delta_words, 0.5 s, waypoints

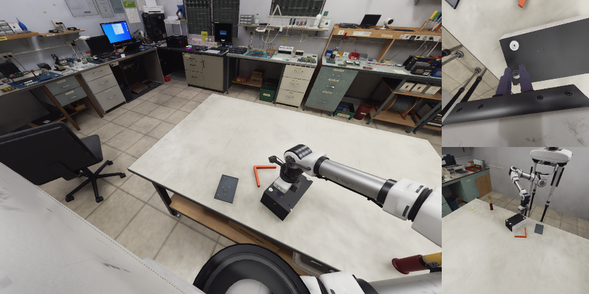R 247 577 307, 2 100 -3, 73 0 68, 17. Base. Head 25 45. Camera 714, 0 71 71, 100 0 0

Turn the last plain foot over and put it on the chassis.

R right 22 up 4 near 16 tipaway 27 tipleft 26 close 7 E500500
